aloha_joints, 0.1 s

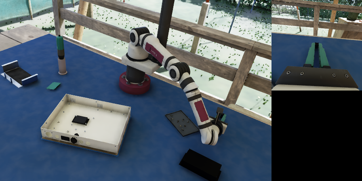R joints -65 90 42 21 122 1, -15 479 38, -97 -1 -24, -1 100 -1, 12. Camera 969 546 768, -71 -39 -58, -54 84 9
[-1.139, 1.569, 0.728, 0.364, 2.133, 0.023, 0.15]

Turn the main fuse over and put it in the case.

[-1.138, 1.567, 0.735, 0.366, 2.116, 0.024, 0.13]
